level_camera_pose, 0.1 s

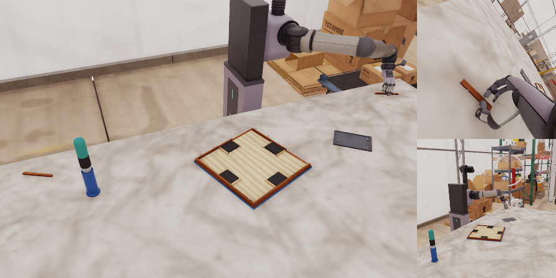R 861 912 1534, -1 100 0, -11 0 -99, 4, tips 15 28 90, 16 50 91, 5 37 53, -9 36 47. Base. Camera 914, 0 61 79, 100 0 0
R715728633499600500489500401004t500500500i500500500m500500500r500500500 B500500500

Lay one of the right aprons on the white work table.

Ri500501500m500500504r500499503
